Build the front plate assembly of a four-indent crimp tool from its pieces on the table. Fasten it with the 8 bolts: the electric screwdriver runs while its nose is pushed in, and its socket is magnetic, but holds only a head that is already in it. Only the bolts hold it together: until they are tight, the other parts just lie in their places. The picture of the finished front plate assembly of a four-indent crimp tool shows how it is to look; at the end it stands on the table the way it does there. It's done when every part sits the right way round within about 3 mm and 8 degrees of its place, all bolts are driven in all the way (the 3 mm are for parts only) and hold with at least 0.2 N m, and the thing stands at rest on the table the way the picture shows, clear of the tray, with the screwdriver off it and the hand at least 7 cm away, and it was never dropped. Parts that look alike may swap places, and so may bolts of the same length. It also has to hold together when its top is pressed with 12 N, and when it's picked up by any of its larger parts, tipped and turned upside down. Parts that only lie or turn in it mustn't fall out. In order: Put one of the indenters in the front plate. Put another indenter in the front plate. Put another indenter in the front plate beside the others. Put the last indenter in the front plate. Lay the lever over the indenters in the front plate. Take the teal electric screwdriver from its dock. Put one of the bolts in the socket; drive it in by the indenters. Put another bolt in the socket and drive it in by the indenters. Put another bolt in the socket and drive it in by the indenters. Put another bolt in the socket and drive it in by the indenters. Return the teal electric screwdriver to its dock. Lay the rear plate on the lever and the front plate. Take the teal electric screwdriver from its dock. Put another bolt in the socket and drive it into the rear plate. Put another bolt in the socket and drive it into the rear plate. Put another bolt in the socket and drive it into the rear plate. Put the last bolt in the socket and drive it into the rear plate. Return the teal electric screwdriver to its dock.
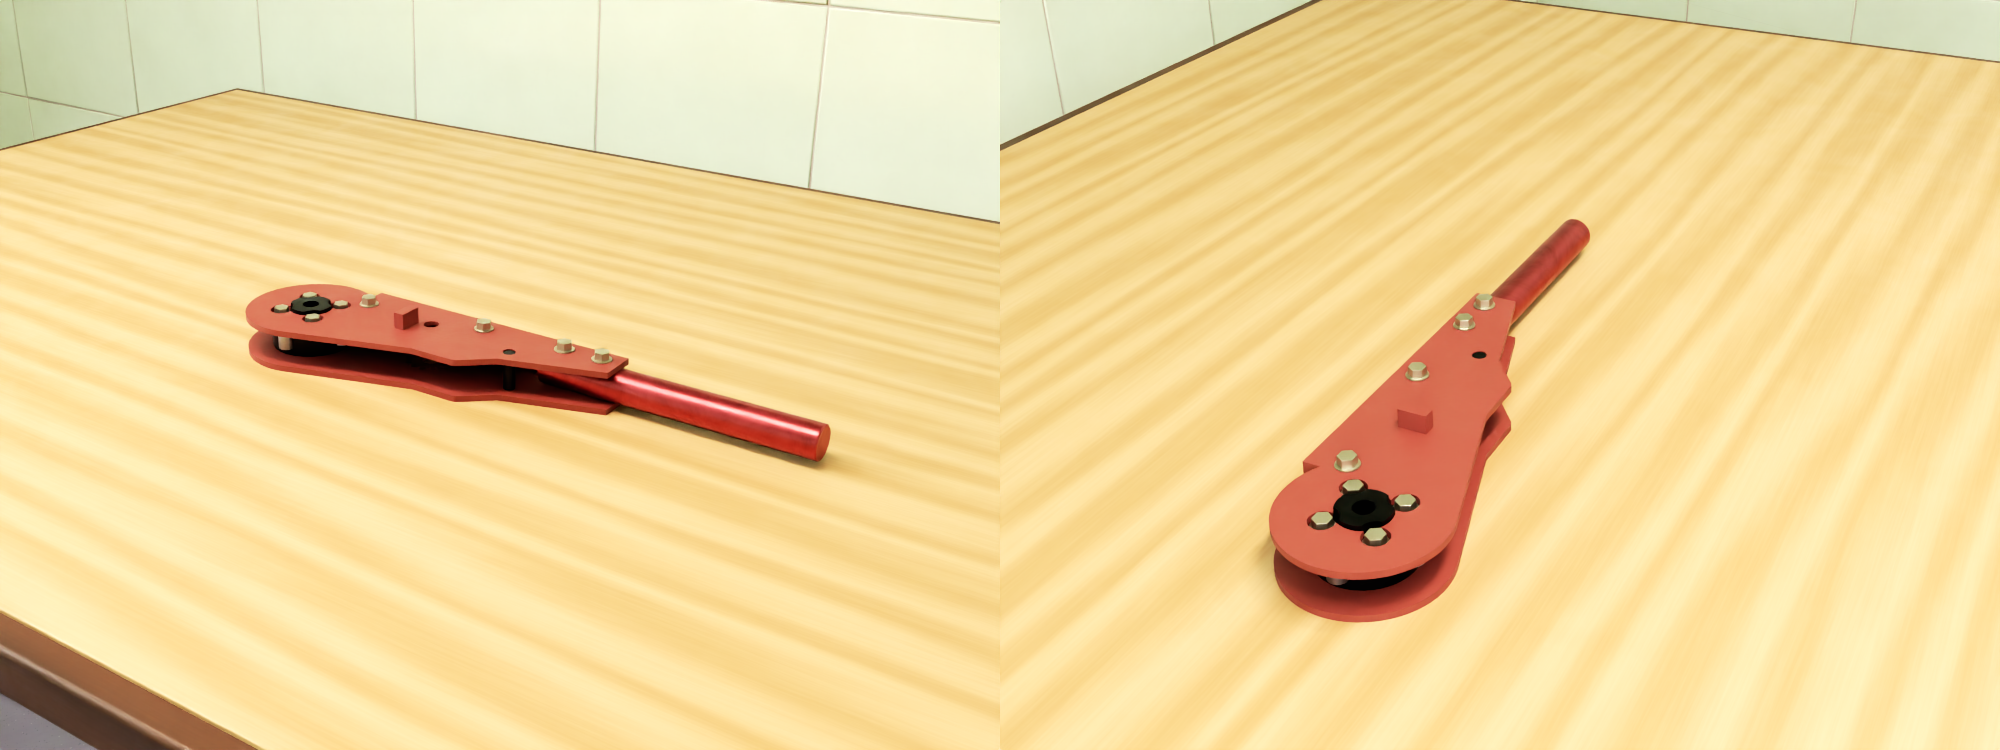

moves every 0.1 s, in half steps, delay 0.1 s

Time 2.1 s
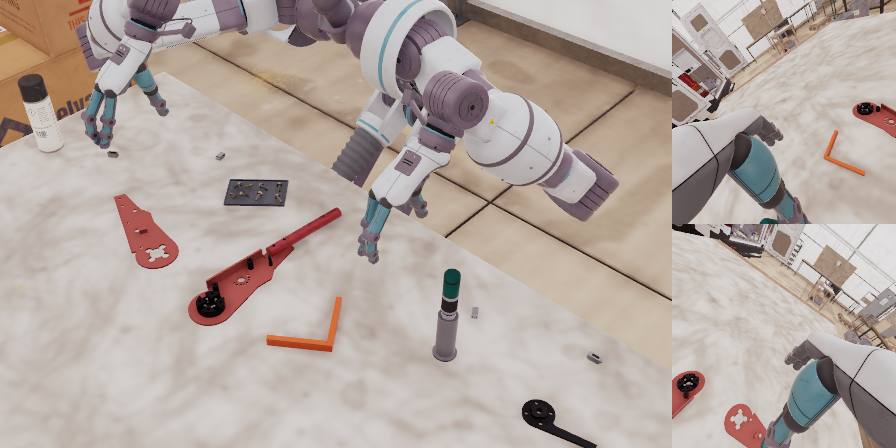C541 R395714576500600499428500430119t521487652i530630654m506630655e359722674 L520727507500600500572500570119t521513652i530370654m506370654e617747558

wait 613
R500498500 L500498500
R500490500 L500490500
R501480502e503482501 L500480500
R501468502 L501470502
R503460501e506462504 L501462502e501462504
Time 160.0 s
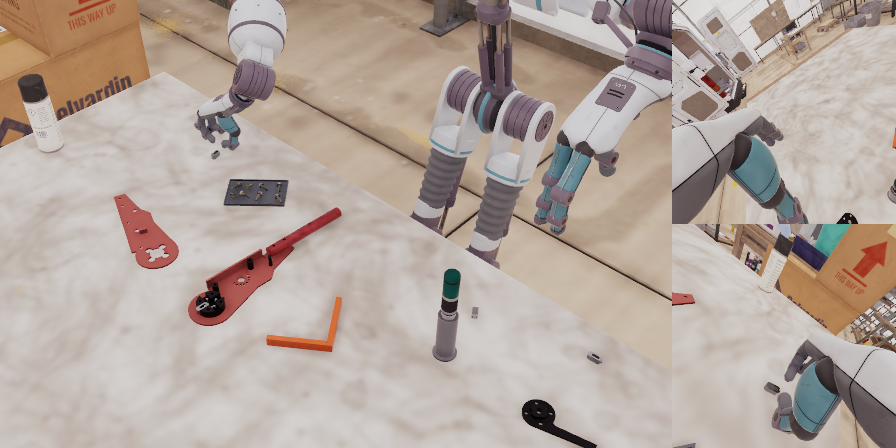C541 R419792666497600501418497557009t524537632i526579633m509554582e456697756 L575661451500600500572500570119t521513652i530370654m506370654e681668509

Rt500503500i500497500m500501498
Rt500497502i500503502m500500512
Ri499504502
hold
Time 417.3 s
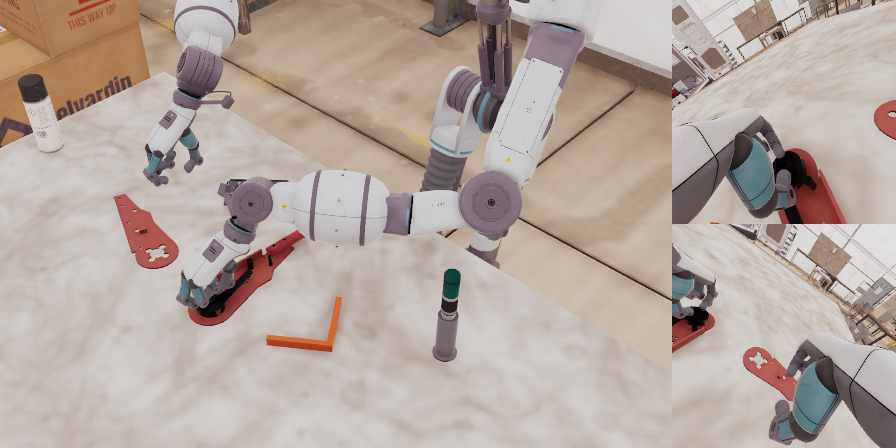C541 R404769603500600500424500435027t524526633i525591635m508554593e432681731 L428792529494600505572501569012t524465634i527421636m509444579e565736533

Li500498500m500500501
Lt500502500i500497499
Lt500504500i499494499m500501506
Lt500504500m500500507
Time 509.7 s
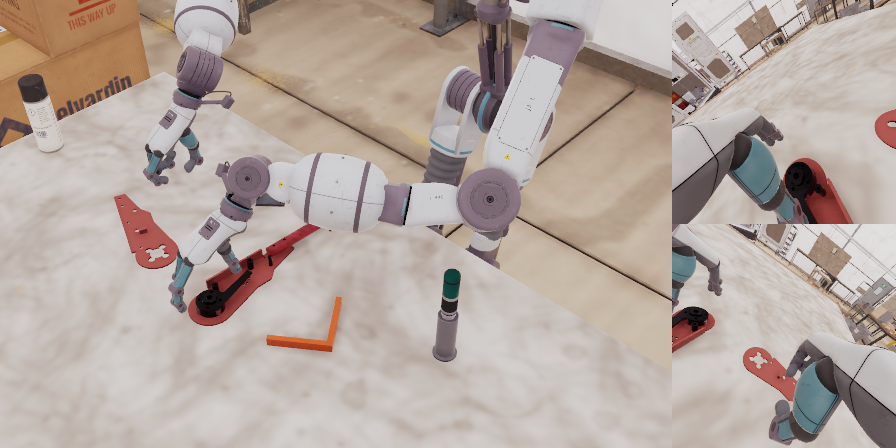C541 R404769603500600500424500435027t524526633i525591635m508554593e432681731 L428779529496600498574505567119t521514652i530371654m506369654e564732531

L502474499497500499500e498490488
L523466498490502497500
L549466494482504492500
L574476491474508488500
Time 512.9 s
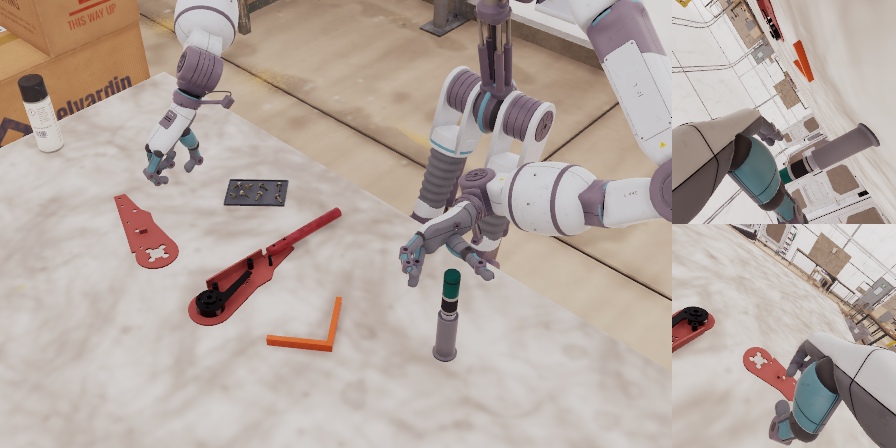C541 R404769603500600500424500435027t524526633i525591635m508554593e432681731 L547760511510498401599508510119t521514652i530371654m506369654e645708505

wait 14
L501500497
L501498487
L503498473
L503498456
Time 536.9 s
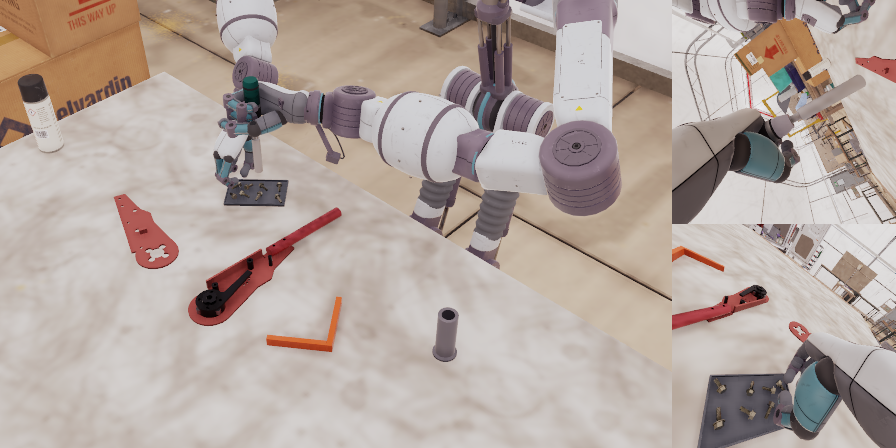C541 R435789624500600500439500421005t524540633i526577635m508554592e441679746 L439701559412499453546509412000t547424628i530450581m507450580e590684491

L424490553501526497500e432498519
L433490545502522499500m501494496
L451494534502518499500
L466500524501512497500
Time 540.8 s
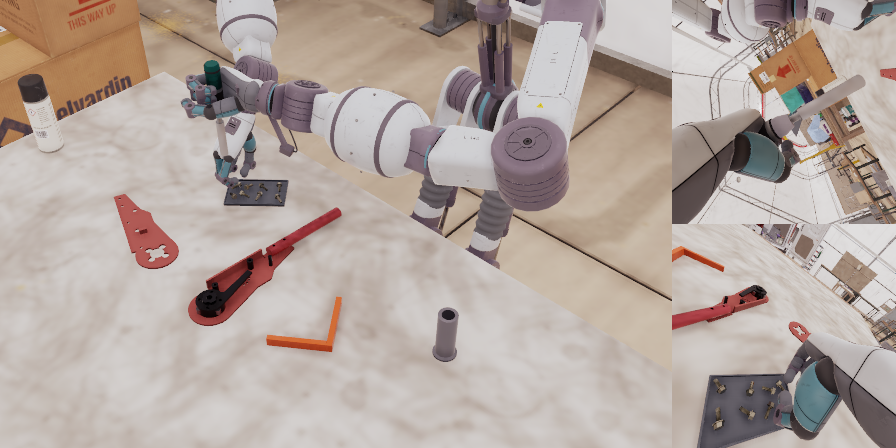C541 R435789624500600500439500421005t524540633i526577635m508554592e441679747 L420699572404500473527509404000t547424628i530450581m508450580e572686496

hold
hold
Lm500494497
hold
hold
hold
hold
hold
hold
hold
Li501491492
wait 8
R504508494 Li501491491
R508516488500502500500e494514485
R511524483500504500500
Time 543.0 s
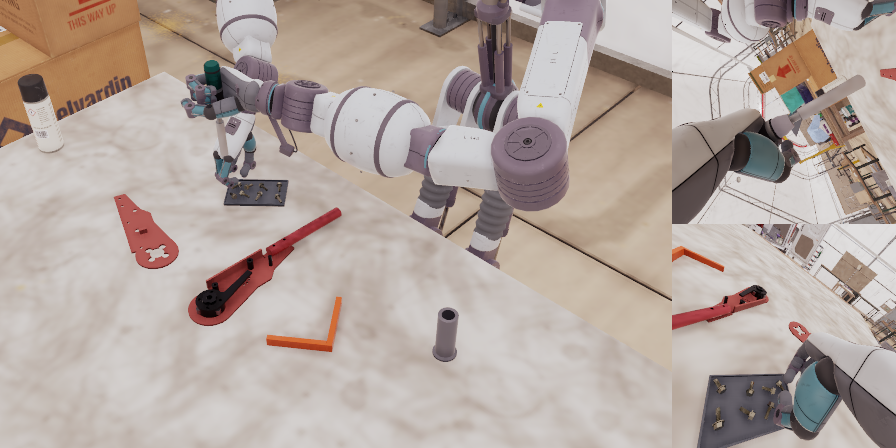C541 R436790624500600500439500421005t524540633i526577635m508554592e441681745 L420698572404500473527509404000t547424628i529450581m507450580e572686497

R510524481500504500500
R510528488
R506524493
R501522497 Lm501495497
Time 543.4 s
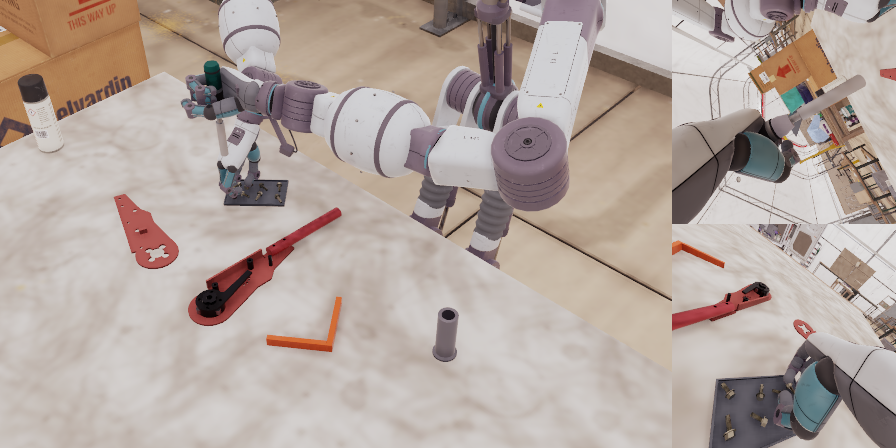C541 R438795621500600500437500422005t524540633i526577635m508554592e440686742 L420699572404500473527509404000t547424628i529450581m507450580e572686497

R500518500
R500512500
hold
Lm500495497
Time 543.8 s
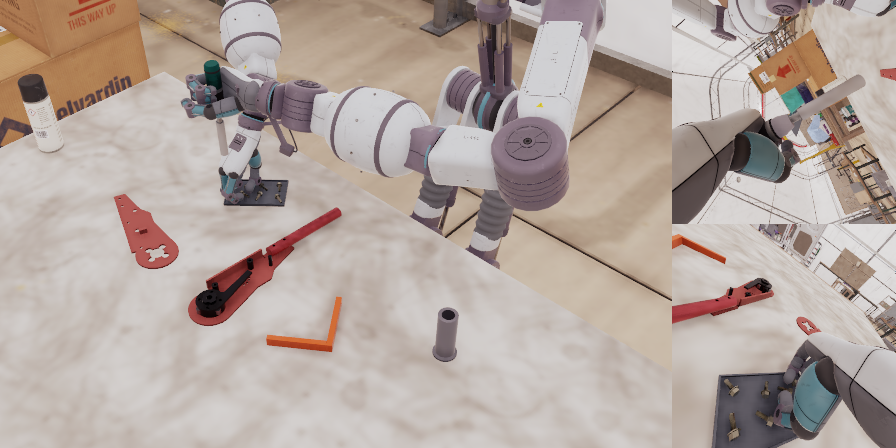C541 R438798621500600500437500422005t524540633i526577635m508554592e440687741 L420699572404500473527509404000t547424628i529450581m508450580e572686497

hold
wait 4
R500502500
R500504500
R500506500
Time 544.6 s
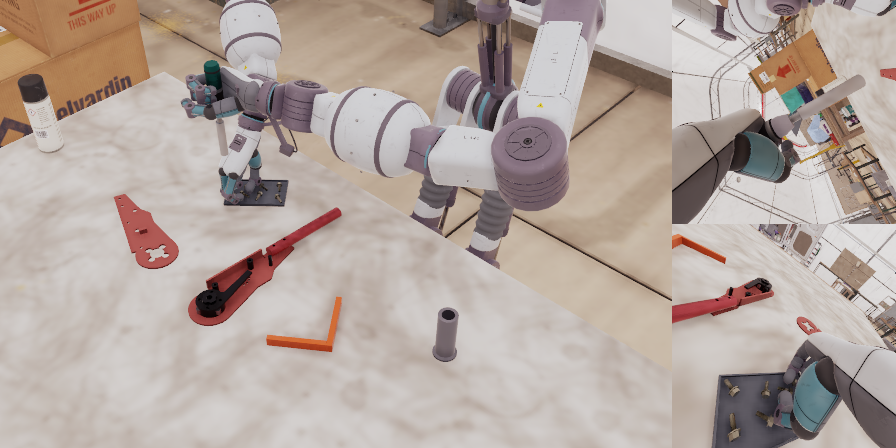C541 R438798620500600500437500422005t524540633i526577635m508554592e440687741 L420699572404500473527509404000t547424628i529450581m508450580e572686497

R500506500 Li502491491
R500506500
R500500500
hold
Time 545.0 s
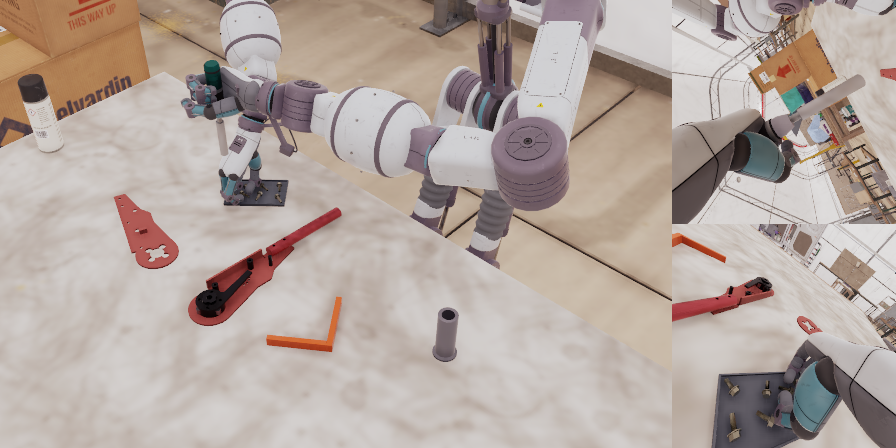C541 R437799620500600499437500422005t524540633i526576635m508554592e440688741 L420698572404500473527509404000t547424628i530450581m508450580e572686497

hold
R500500500
Lm500495497
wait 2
Rt500501500i500499500
Rt500503500i500496500
Rt500503499i500498499
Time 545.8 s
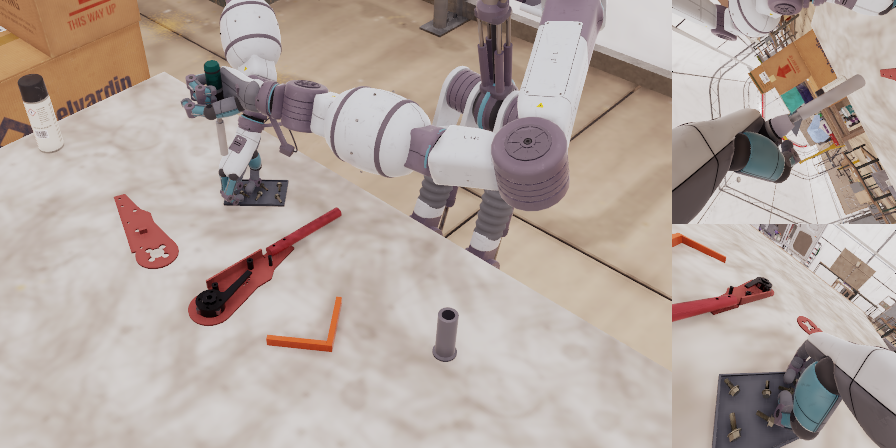C541 R438799620500600500437500422005t524540633i526576635m508554592e440688741 L420699572404500473527509404000t547424628i530450581m508450580e572686497

Rt501505498i501497498m500500497
Rt501506498i501496498m501500496
Li501491492
R501502502m500500496
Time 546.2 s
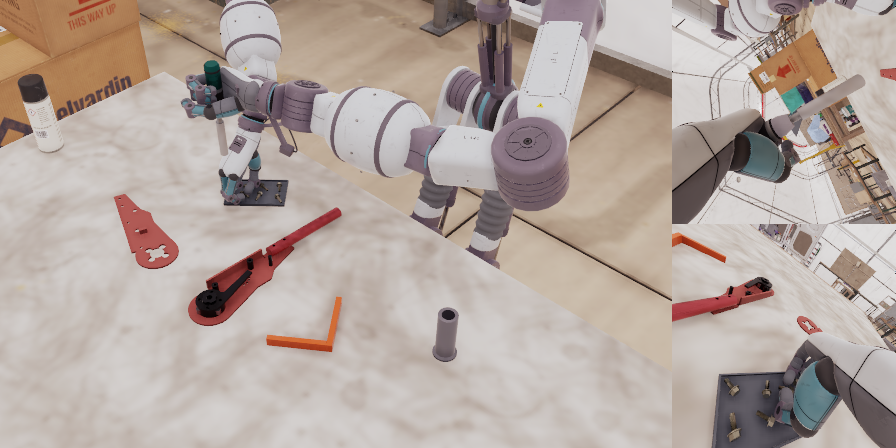C541 R438799620500600500437500422000t525546632i527572633m509554589e440688741 L420699572404500473527509404000t547424628i530450581m508450580e572686497

Rt500502499i500498500m500500496
R500502500t500502499i500498500m500500496
Ri500498500m500500496
Rt500502500i500497500m500500496
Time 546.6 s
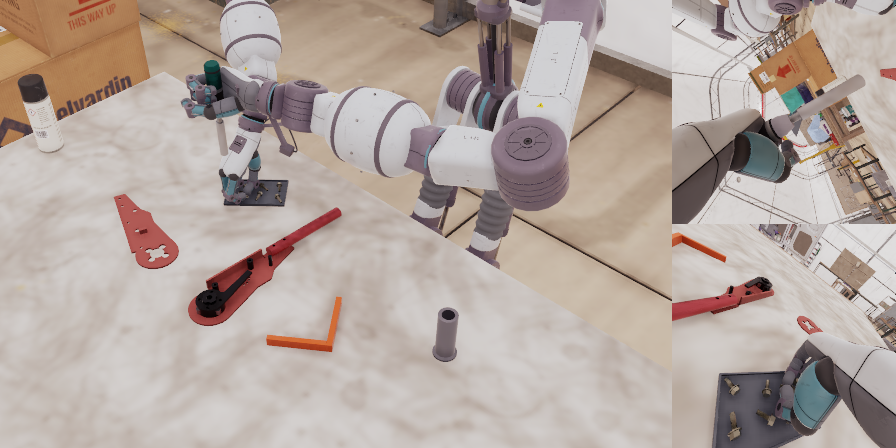C541 R438799621500600500437500422000t525549631i528570633m509554585e440688741 L420699572404500473527509404000t547424628i530450581m508450580e572686497

Rm500500496
Rt500503499m500500497
Ri500497499m500501497
Rt500504499
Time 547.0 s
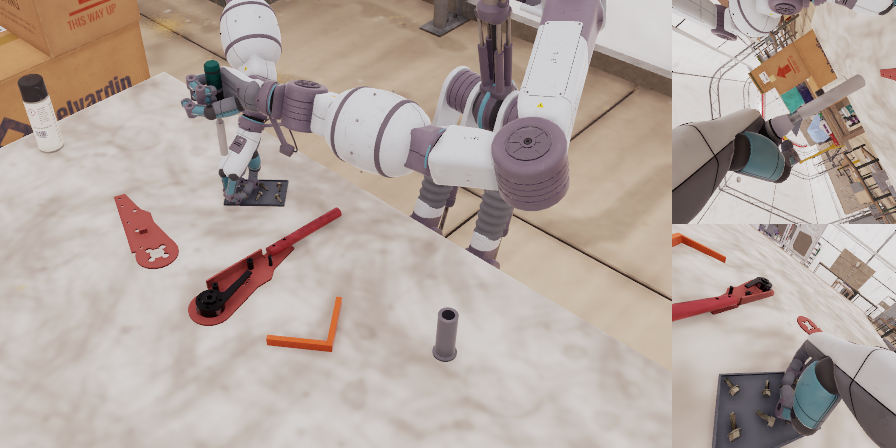C541 R438799620500600499437500422000t525549632i527569634m509554580e440688741 L420699572404500473527509404000t547424628i530450581m508450580e572686497

Rm500501499
hold
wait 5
Re546554532
hold
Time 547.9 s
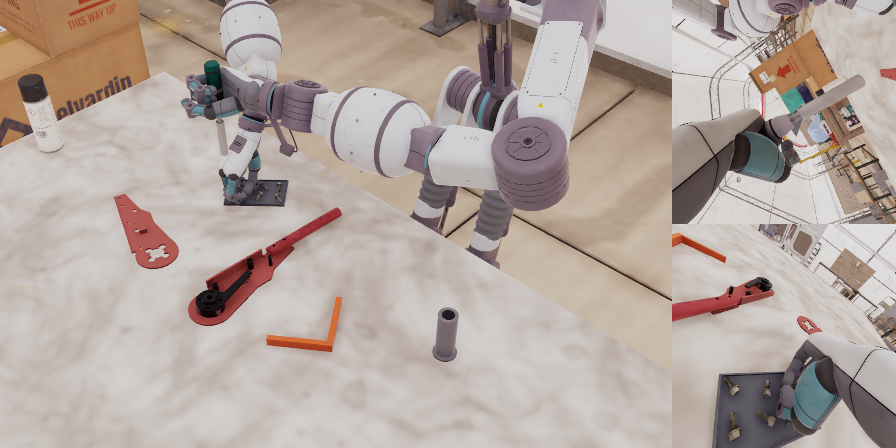C541 R438799620500600500437500422000t525549632i527569634m509556579e440688741 L420699572404500473527509404000t547424628i530450581m508450580e572686497

Ri501496498
R500504506500502500500
hold
hold
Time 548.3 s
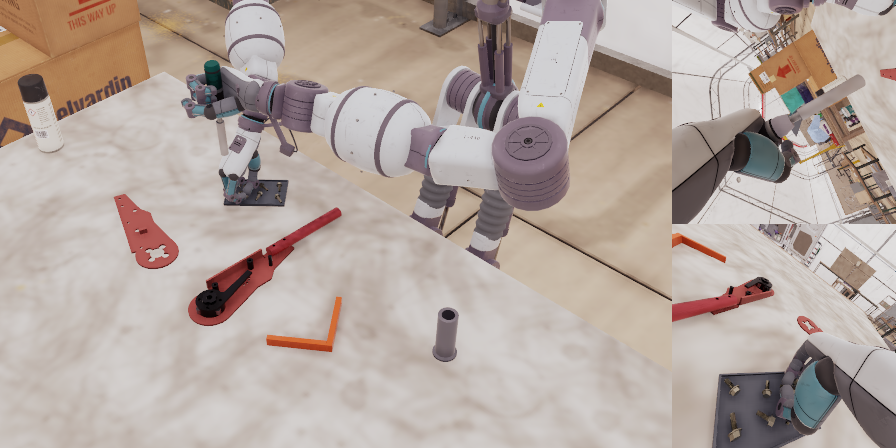C541 R438799621501600499436500423000t524549632i528569634m509556579e446694745 L420698572404500473527509404000t547424628i530450581m508450580e572686497

hold
Li501491491
R500500500t501507497i501493497m500500501
R500492500t502513494i502488493m500500502
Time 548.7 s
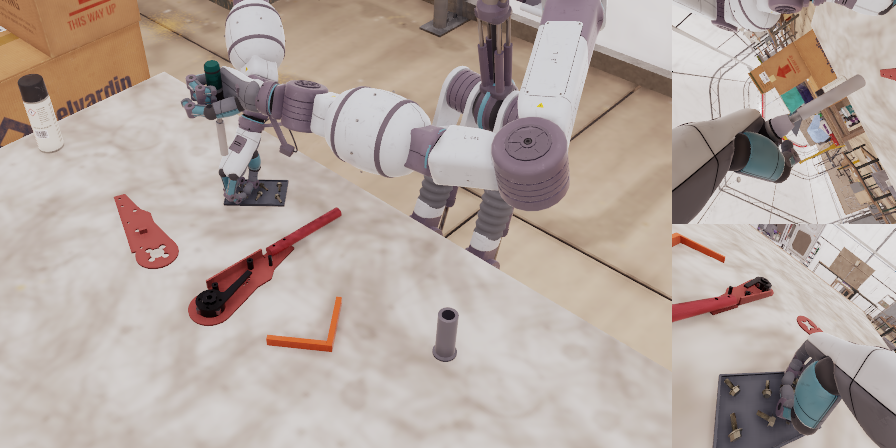C541 R438799621501600499436500423000t524549632i528569634m509556579e446694745 L420699572404500473527509404000t547424628i530450581m508450580e572686497

R500482500t503517491i503483490m500500501
R499468498
R499456498501498502500t503517490m500500499
R500440496502494506500i503483489
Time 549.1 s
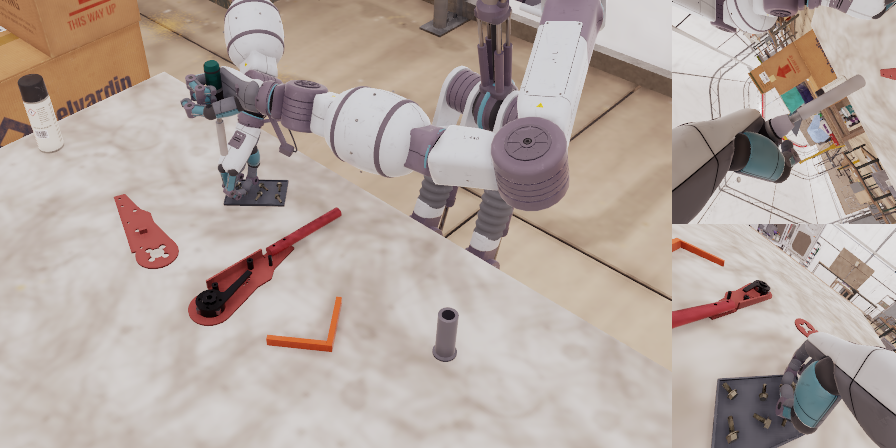C541 R438793620500600499437500423000t525550632i529569635m509556580e445691746 L420698572404500473527509404000t547424628i529450581m508450580e572686497

R503436490502486510500
R506450481504478516500
R506466476506472521500
R505478473505470524500
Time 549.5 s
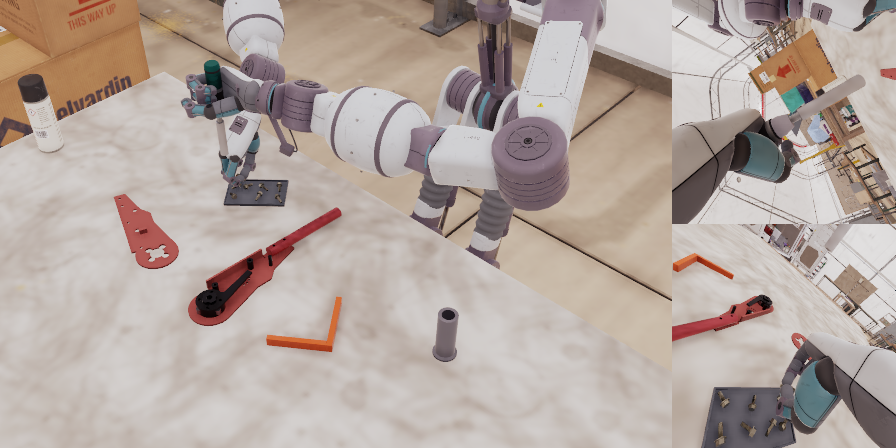C541 R438783617489599501448495415000t525550632i527568635m509556579e444688746 L420699572404500473527509404000t547424628i529450581m508450580e572686497

R501480474505470524500
R502480476505470524500
R503478475505470524500e491500486
R505478473505468524500
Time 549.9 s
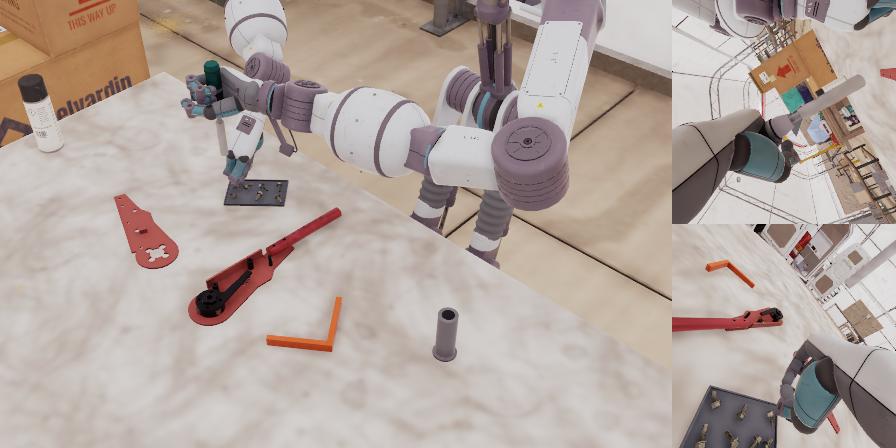C541 R437778612472596500469491405000t525550632i527568635m509556579e443689744 L420699572404500473527509404000t547424628i529450581m508450580e572686497

R505480473505468524500
R503482475505470524500
R502482478505470524500
R502480476505470524500
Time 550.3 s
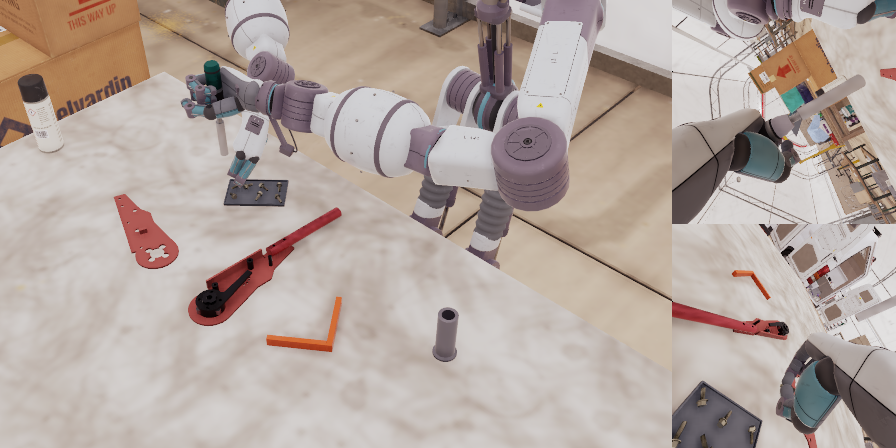C541 R437774606456590495492491401000t525550632i527568635m509556579e441690741 L420699572404500473527509404000t547424628i529450581m508450580e572686497

R502482476502470523500
R502484476500468523500
R500482477500468523500
R500480477498470524500
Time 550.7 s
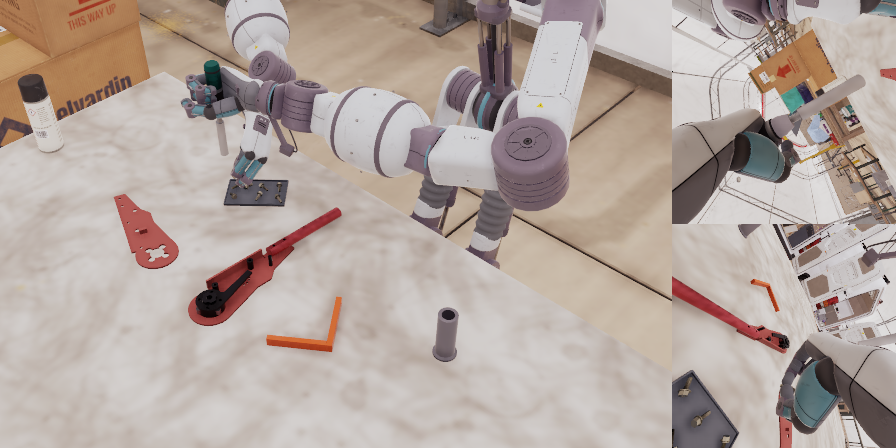C541 R437770601444581485516493401000t525550632i527568635m509556579e440689740 L420699572404500473527509404000t547424628i529450581m508450580e572686497

R502482478494470524500
R502484478491468523500
R501484480489468521500 Li502491492
R499482481488468519500
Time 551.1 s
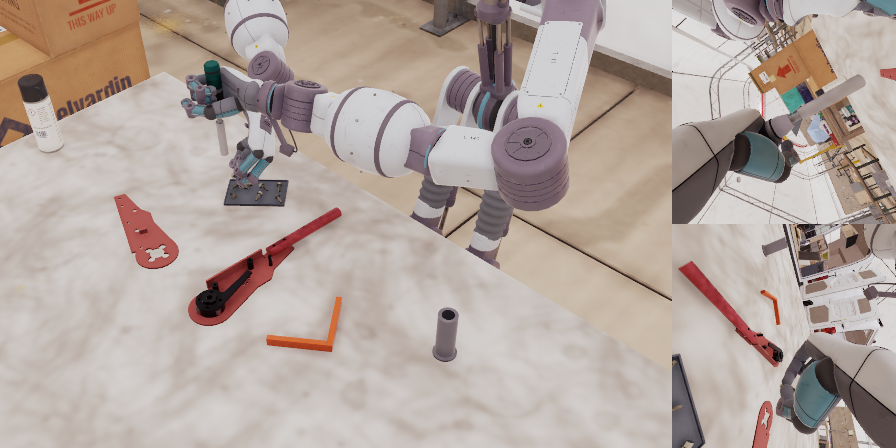C541 R437766595436570468538492408000t525550632i527568635m509556579e441688741 L420699572404500473527509404000t547424628i530450581m508450580e572686497

R499482481486468518500
R499480479484470519500
R499482479484470519500
R499484479484468519500
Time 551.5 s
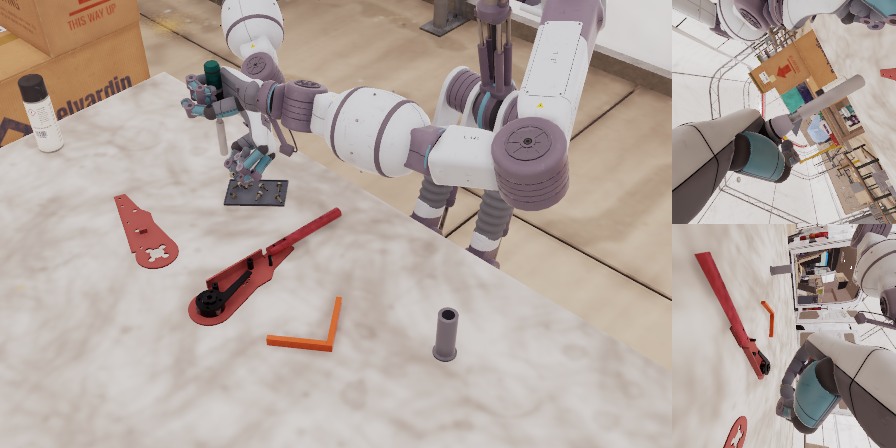C541 R437761591437557448558490419000t525550632i527568635m509556579e442688744 L420699572404500473527509404000t547424628i530450581m508450580e572686497

R498484477483468517500
R499486479483470517500
R499484479485472516500 Li501491492
R497484480486472518500
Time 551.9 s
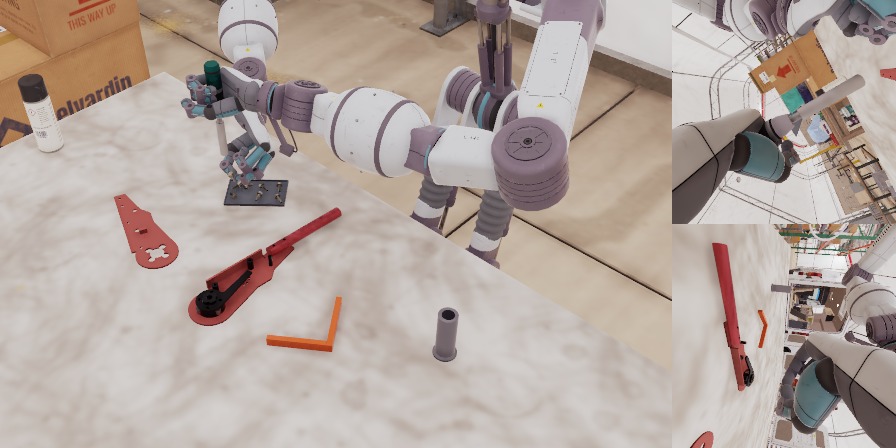C541 R437758585444543429575490435000t525550632i527568635m509556579e448696747 L420699572404501473527509404000t547424628i530450581m508450580e572686497

R494482479484472519500e557586504
R494484479484472519500e558592495 L500504500
R494484479484472519500 L502510499
R495486482487476516500 L502524499
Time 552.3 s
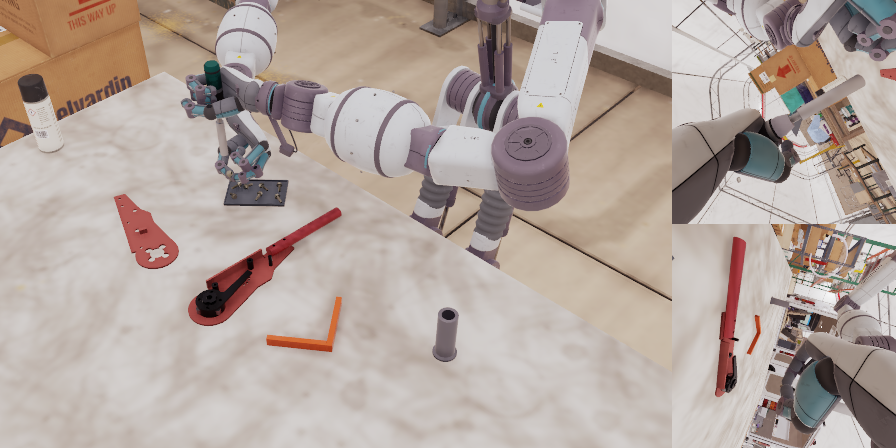C541 R436754581456527415588494453000t525550632i527568635m509556579e458713746 L420700572404501473527509404000t547424628i530450581m508450580e572687497

R496486484490482512500 L501532497
R498492490494490507500 L499534498
L500528500
L501514502
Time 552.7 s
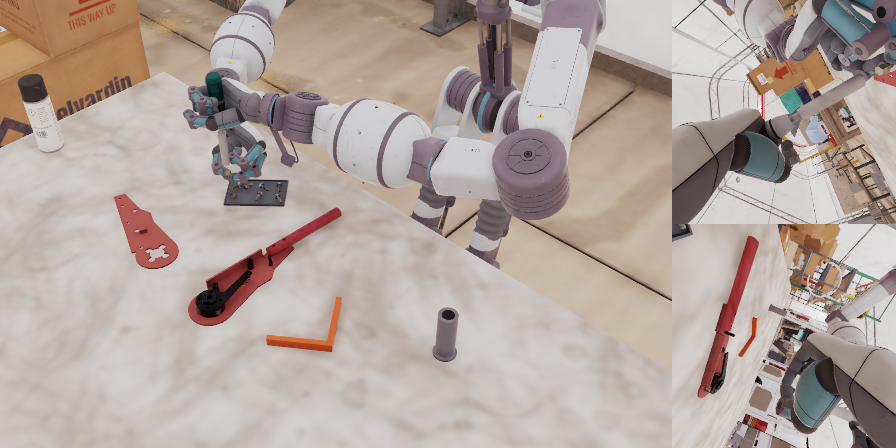C541 R436752578462521410592497461000t525550632i527568635m509556579e460717744 L420705572404501473527509404000t547424628i530450581m508450580e573692498

hold
hold
hold
hold
hold
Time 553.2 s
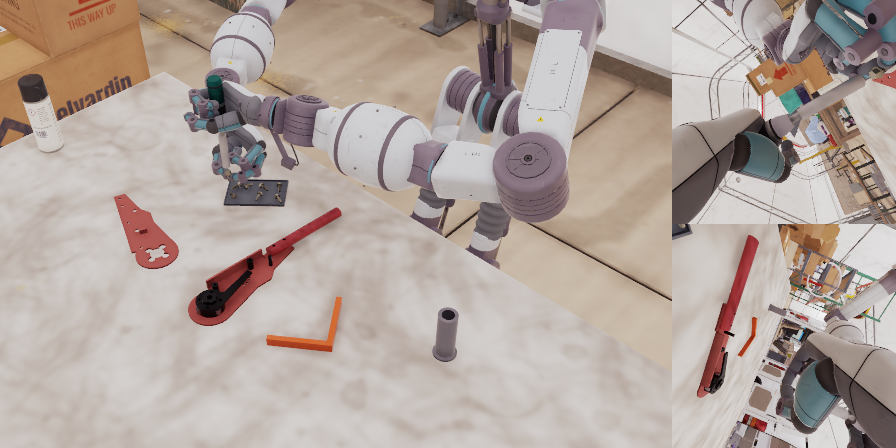C541 R436752578462521410592497461000t525550632i527568635m509556579e460717744 L420707572404500473527509404000t547424628i530450581m508450580e574694499

hold
hold
Li501491491
hold
hold
hold
hold
hold
hold
hold
Rt503517491
hold
hold
hold
hold
Rt503516490
Ri504482488
hold
hold
hold
Li501491492
hold
hold
hold
hold
hold
hold
hold
hold
Li502491492
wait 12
Li501491491
hold
hold
hold
hold
hold
hold
hold
hold
L501502497
Rt503516491 L502506495
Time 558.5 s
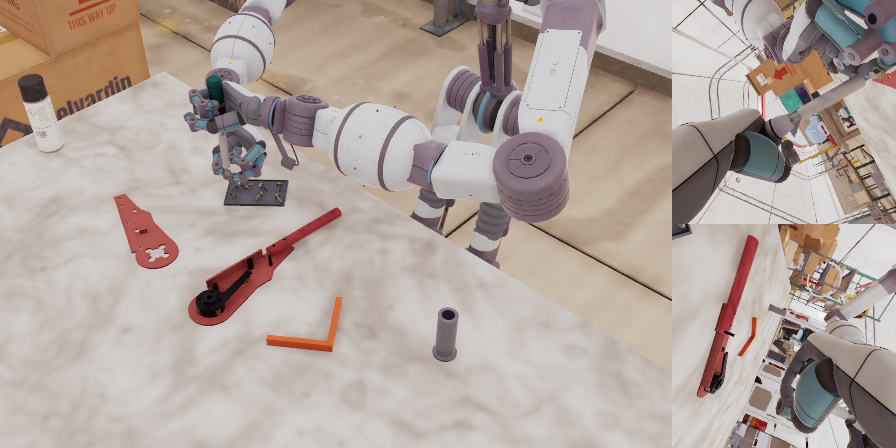C541 R436752578462521410592497461000t525551633i527568635m509556579e460717744 L420707572404500473527509404000t547424628i530450581m508450580e574695499

L501508497
L500508500
hold
L500504500
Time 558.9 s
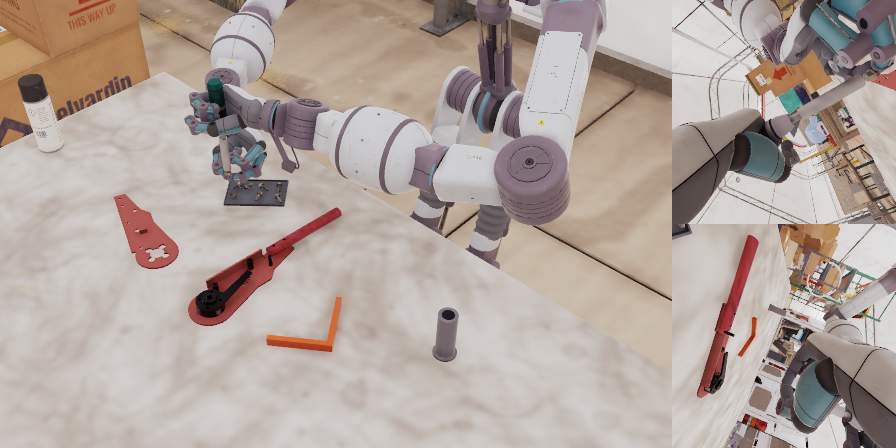C541 R436752578462521410592497461000t525551633i527568635m509556579e460717744 L420708571404500473527509404000t547424628i530450581m508450580e575697500

L501504502
Li501491492
L500504500
hold
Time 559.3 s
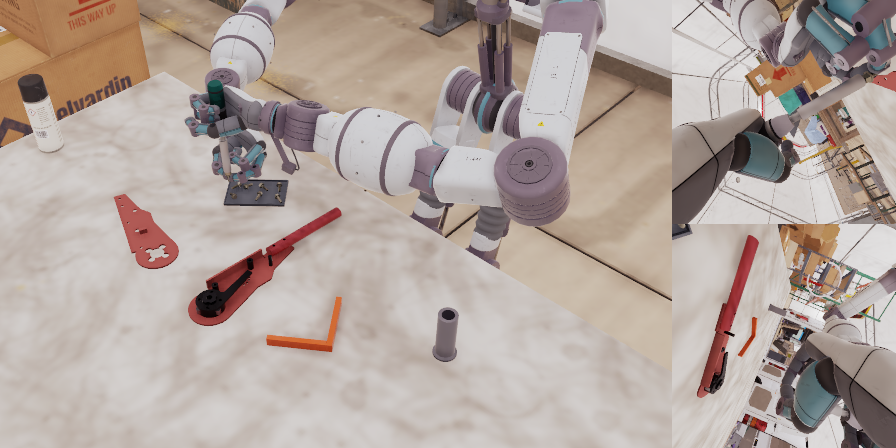C541 R436752578462521410592497461000t525551633i527568635m509556579e460717744 L420709571404500473527509404000t547424628i529450581m508450580e575697500

L502504499
L503502501
hold
L500502500
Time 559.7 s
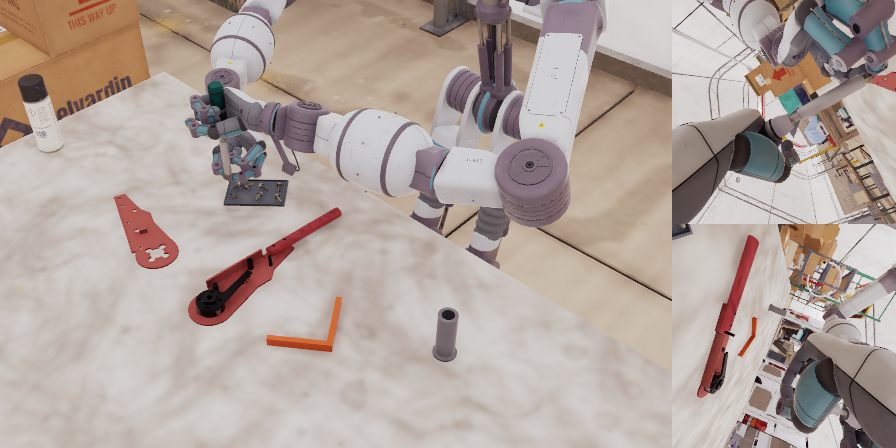C541 R436752578462521410592497461000t525551633i527568635m509556579e460718744 L420710571404501473527509404000t547424628i529450581m508450580e575698500

hold
hold
hold
hold
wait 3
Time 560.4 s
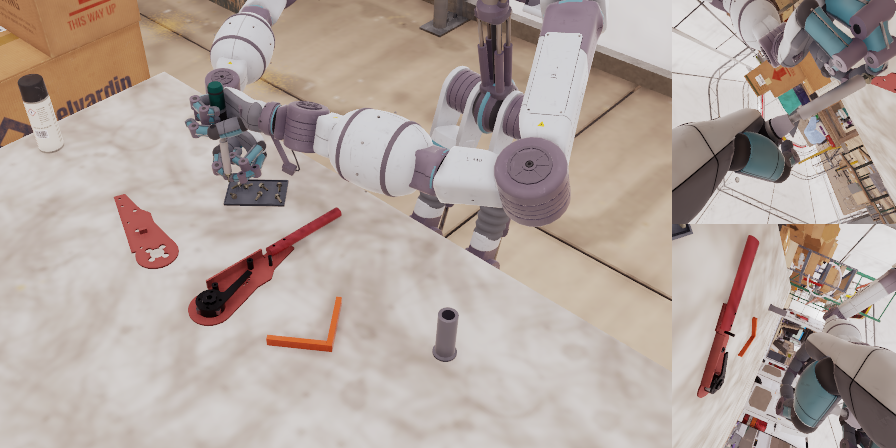C541 R436752578462520410592497461000t525551633i528568635m509556579e460718744 L420710571404501473527509404000t547424628i529450581m508450580e575697500

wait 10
Li502491492
hold
hold
hold
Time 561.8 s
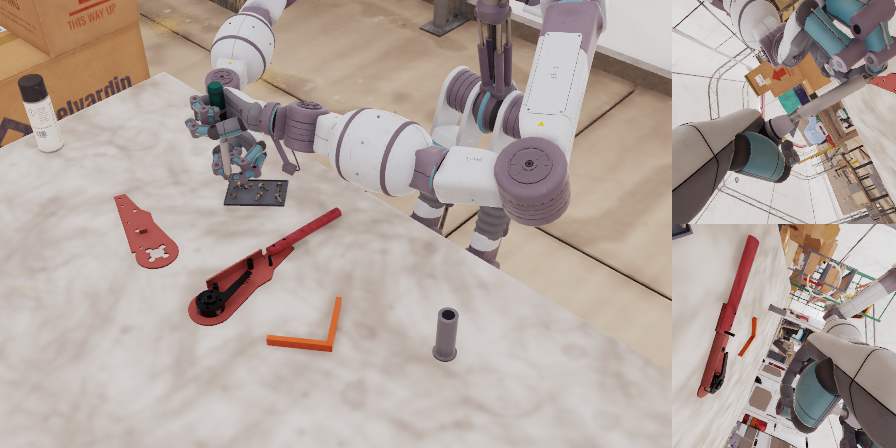C541 R436752578462520410592497461000t525550633i528568635m509556579e461718744 L420710571404501473527509404000t547424628i530450581m508450580e575697500

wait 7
L500502500
L500504500499500503500
L500506500
L501506502
L500504500
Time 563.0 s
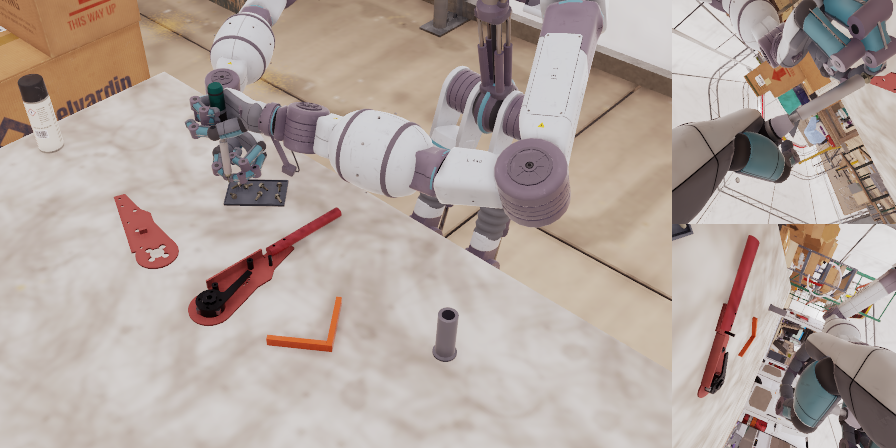C541 R436752578462521410592497461000t526550633i528568635m509556579e461718744 L420710571404501473527509404000t547424628i530450581m508450580e575698500

hold
Li501491491
L500504500
hold
hold
